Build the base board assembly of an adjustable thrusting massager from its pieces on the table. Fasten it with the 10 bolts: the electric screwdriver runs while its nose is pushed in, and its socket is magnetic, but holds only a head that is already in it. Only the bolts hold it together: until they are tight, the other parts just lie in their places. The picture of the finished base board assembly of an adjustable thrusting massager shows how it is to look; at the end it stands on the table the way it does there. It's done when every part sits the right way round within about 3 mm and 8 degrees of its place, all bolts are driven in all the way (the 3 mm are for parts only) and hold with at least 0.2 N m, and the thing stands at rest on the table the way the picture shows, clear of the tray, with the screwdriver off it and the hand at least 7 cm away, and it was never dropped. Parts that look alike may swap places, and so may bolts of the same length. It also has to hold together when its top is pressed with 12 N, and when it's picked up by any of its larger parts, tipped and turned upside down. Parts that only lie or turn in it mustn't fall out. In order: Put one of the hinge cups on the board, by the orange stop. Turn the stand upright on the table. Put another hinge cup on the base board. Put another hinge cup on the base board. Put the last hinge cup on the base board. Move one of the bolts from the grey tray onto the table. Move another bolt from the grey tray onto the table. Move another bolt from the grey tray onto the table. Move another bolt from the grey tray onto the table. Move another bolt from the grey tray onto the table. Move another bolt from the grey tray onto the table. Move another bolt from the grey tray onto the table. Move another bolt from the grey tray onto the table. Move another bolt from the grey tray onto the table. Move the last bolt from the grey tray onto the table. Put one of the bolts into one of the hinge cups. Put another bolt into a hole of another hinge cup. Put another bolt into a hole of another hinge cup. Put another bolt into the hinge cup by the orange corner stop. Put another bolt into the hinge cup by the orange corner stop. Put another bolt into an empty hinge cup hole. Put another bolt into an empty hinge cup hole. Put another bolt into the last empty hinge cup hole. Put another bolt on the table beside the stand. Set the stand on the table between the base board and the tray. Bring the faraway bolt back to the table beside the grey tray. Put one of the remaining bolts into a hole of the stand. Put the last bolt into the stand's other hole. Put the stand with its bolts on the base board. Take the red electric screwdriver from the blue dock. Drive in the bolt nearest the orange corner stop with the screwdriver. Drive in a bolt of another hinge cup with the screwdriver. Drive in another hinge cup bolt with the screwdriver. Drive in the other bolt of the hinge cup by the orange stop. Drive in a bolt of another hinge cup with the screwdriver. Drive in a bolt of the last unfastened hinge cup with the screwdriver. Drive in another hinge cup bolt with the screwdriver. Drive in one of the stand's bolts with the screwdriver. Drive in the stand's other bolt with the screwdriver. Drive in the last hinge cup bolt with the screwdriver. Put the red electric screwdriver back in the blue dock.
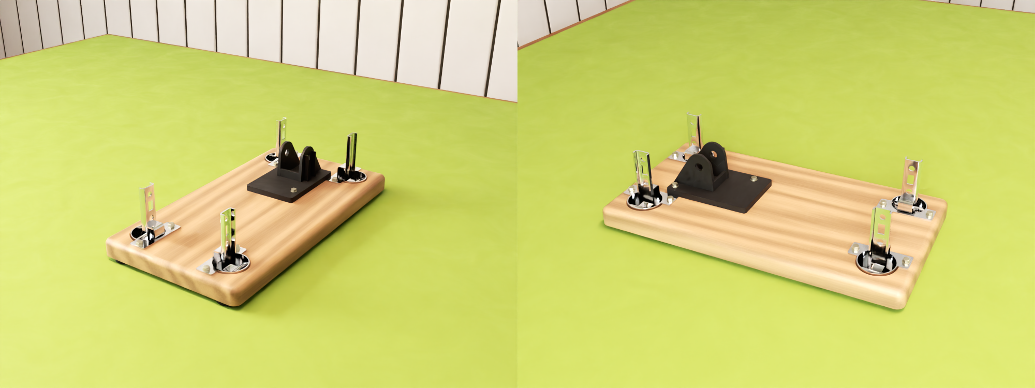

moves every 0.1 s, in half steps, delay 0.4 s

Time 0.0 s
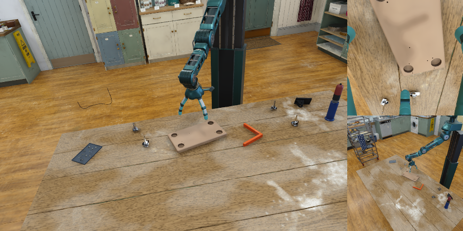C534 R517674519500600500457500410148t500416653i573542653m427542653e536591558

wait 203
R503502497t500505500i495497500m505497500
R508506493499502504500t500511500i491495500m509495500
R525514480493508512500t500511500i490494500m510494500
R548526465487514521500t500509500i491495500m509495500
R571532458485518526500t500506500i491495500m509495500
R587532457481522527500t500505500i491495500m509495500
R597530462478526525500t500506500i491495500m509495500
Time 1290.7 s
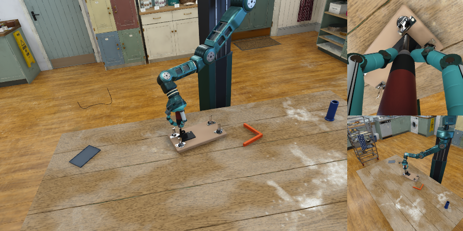C534 R495677498504600496443505582023t500479652i516509650m482510651e536609552

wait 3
R502508501
R502502501
R501498502
R501498502
R501498502
R501496502
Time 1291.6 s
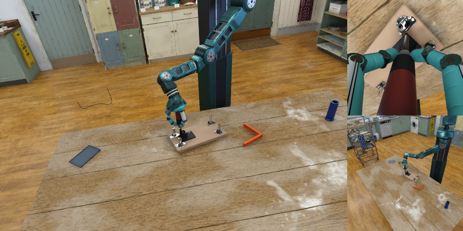C534 R495677498504600496443505582023t500479652i516509650m482510651e536610552

R501492502
R500490500
R500486500
R502484501
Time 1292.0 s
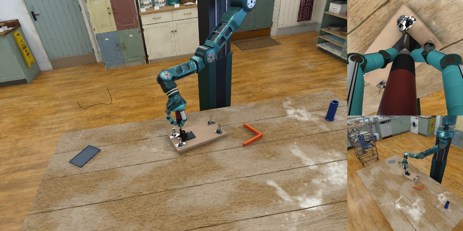C534 R495676498504600496443505582023t500479652i516509650m482510651e536610552

hold
R500496500
hold
hold
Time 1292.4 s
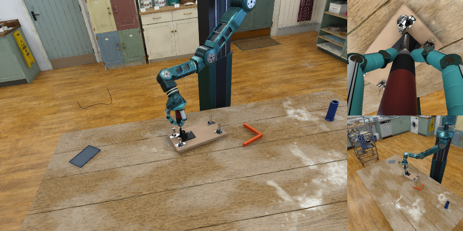C534 R495674498504600497444505582023t500479652i516509650m482510651e537611552

hold
hold
hold
hold
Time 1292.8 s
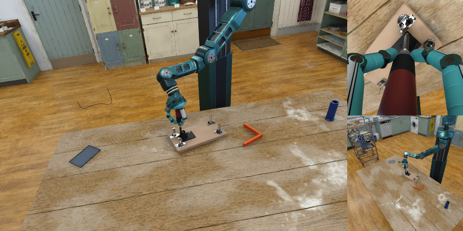C534 R495673498504600497443505582023t500479652i516509650m482510651e537611552

hold
hold
hold
hold
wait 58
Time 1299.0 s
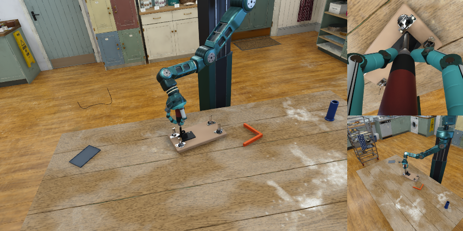C534 R495673498504600497443505582023t500479652i516509650m482510651e537611552

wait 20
R500494500
R502488499
R502476499t500522489
R502462501
R504456499
R510462497
R515476493
R514490492498500499500
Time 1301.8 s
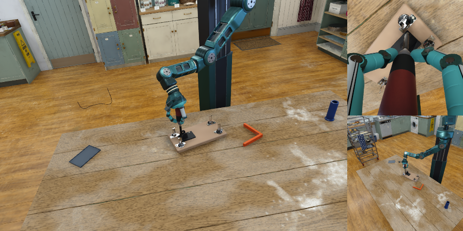C534 R495671498504600497443505582023t500479652i516509650m482510651e537611552

R512502492
R506516498
R502526499
R500528500
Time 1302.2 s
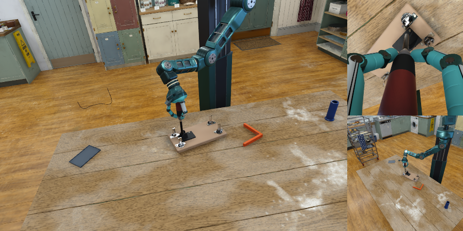C534 R497664497504600496443505582023t500479652i516509650m482510651e538612552

R500522500t500522488
R499514502
R499506502
hold
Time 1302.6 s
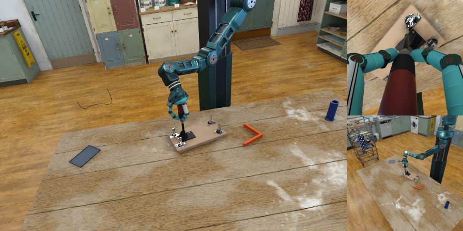C534 R498667496504600495444506582023t500479652i516509650m482510651e539613552

hold
hold
hold
hold
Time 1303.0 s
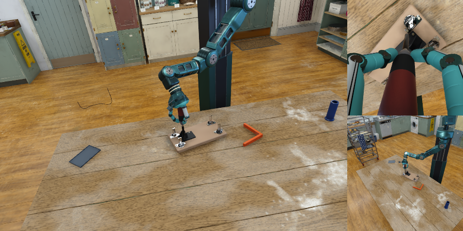C534 R498671496504600495444506582023t500479652i516509650m482510651e539613552

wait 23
R499500498
R496508493
R494516487
R495514491
R499508498
R501504504
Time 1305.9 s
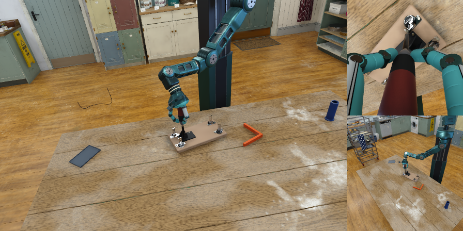C534 R498671496504600495444506582023t500479652i516509650m482510651e539613552

R501502504
R501502502
R502504499
R502504499
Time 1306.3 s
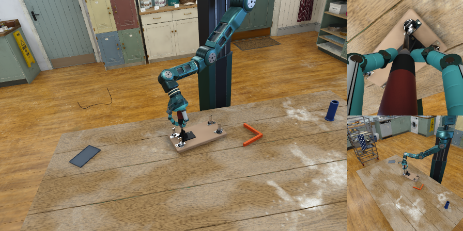C534 R497674494504600496443506582023t500479652i516509650m482510651e537610551

R500504500
R501504502
hold
hold
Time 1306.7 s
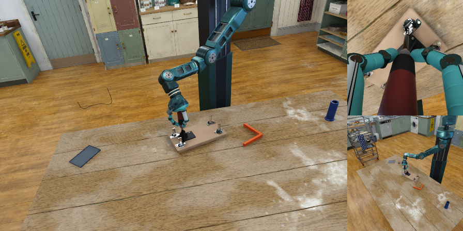C534 R497675495504600495444506582023t500479652i516509650m482510651e538611551

hold
hold
hold
R500504500
